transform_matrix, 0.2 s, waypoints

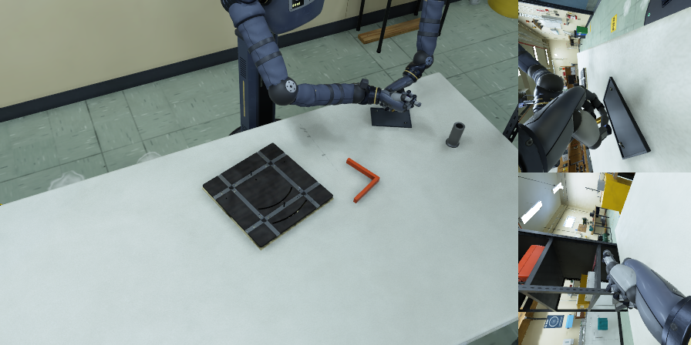R 562 162 203, 34 87 36, 92 -21 -34, 0, tips 54 100 78, 22 34 62, 5 30 59, -12 27 53, -27 39 71. L 475 169 30, 54 -45 -71, 64 76 0, 0, tips 18 -40 106, 19 -52 107, 7 -45 63, -10 -43 56, -22 -42 51. Base. Camera 1246 -1119 1369, -49 41 -77, 64 77 0
right matrix: 0.222 0.915 0.336 0.562 -0.444 -0.211 0.871 0.162 0.868 -0.342 0.359 0.203; gripper: 0.000; thumb: 0.054 0.100 0.078; index: 0.022 0.034 0.062; middle: 0.005 0.030 0.059; ring: -0.012 0.027 0.053; little: -0.027 0.039 0.071
left matrix: -0.542 0.644 0.540 0.475 0.458 0.765 -0.453 0.169 -0.704 0.002 -0.710 0.030; gripper: 0.000; thumb: 0.018 -0.040 0.106; index: 0.019 -0.052 0.107; middle: 0.007 -0.045 0.063; ring: -0.010 -0.043 0.056; little: -0.022 -0.042 0.051
base: 0.000 0.000 0.000

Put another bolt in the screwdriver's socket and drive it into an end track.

right matrix: 0.226 0.914 0.337 0.562 -0.441 -0.212 0.872 0.162 0.868 -0.346 0.355 0.203; index: 0.022 0.035 0.061; middle: 0.005 0.032 0.059; ring: -0.011 0.028 0.051; little: -0.028 0.040 0.069
left matrix: -0.504 0.644 0.576 0.477 0.421 0.765 -0.487 0.165 -0.754 -0.003 -0.656 0.035; thumb: 0.018 -0.046 0.103; index: 0.020 -0.046 0.103
